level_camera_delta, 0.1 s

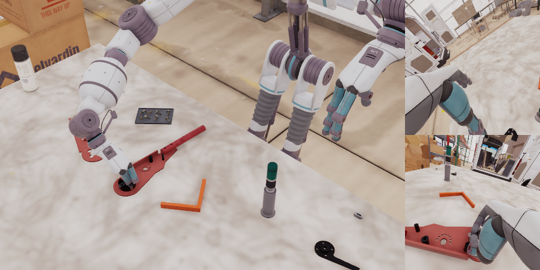R -276 1187 1120, 27 96 10, 54 -6 -84, 0, tips 23 43 133, 27 70 136, 9 56 78. L 303 656 800, 0 100 0, 71 0 71, 119, tips 21 14 152, 30 -130 154, 6 -130 154. Base. Camera 1970, -2 66 75, 100 3 0

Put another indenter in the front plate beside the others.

R500497502500500500500t502504499i501494497m500500501 L500500500 B500500500
